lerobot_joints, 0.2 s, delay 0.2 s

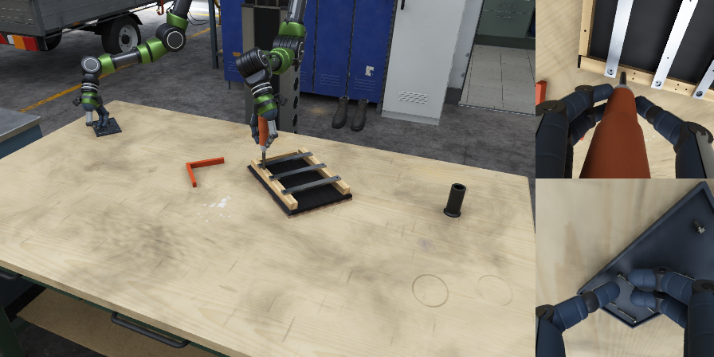R joints 35 20 64 39 -64 124, 560 -461 10, 0 15 -99, -98 -21 -3, 8, tips 0 -13 129, 12 12 131, -12 12 131. L joints 2 26 79 -31 -81 -126, 656 295 148, 0 -2 -100, 54 84 -2, 19, tips 0 17 144, 12 -20 146, -12 -19 146. Torso joints 658. Base. Camera 1759 776 764, -78 -33 -53, -39 92 0
{"right_j1.pos": 35.1, "right_j2.pos": 20.1, "right_j3.pos": 64.1, "right_j4.pos": 39.1, "right_j5.pos": -63.6, "right_j6.pos": 124.1, "right_grip.pos": 6, "right_thumb_x.pos": 0.0, "right_thumb_y.pos": -13.3, "right_thumb_z.pos": 129.4, "right_index_x.pos": 11.5, "right_index_y.pos": 11.6, "right_index_z.pos": 130.9, "right_middle_x.pos": -11.5, "right_middle_y.pos": 11.9, "right_middle_z.pos": 130.7, "left_j1.pos": 2.3, "left_j2.pos": 25.8, "left_j3.pos": 79.4, "left_j4.pos": -31.0, "left_j5.pos": -81.2, "left_j6.pos": -126.3, "left_grip.pos": 15, "left_thumb_x.pos": 0.0, "left_thumb_y.pos": 16.6, "left_thumb_z.pos": 144.2, "left_index_x.pos": 11.5, "left_index_y.pos": -20.1, "left_index_z.pos": 145.6, "left_middle_x.pos": -11.5, "left_middle_y.pos": -18.9, "left_middle_z.pos": 146.0, "t1.pos": 657.8, "forward.pos": 0.0, "left.pos": 0.0, "turn_left.pos": 0.0}

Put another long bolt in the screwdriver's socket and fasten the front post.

{"right_j1.pos": 35.0, "right_j2.pos": 20.3, "right_j3.pos": 63.4, "right_j4.pos": 39.2, "right_j5.pos": -63.1, "right_j6.pos": 123.7, "right_grip.pos": 6, "right_thumb_x.pos": 0.0, "right_thumb_y.pos": -12.5, "right_thumb_z.pos": 129.3, "right_index_x.pos": 11.5, "right_index_y.pos": 11.8, "right_index_z.pos": 131.0, "right_middle_x.pos": -11.5, "right_middle_y.pos": 11.5, "right_middle_z.pos": 130.9, "left_j1.pos": 2.4, "left_j2.pos": 25.3, "left_j3.pos": 78.2, "left_j4.pos": -31.0, "left_j5.pos": -79.7, "left_j6.pos": -125.5, "left_grip.pos": 3, "left_thumb_x.pos": 0.0, "left_thumb_y.pos": -5.0, "left_thumb_z.pos": 133.7, "left_index_x.pos": 11.5, "left_index_y.pos": -2.7, "left_index_z.pos": 139.7, "left_middle_x.pos": -11.5, "left_middle_y.pos": -0.6, "left_middle_z.pos": 139.2, "t1.pos": 657.0, "forward.pos": 0.0, "left.pos": -0.1, "turn_left.pos": 0.0}
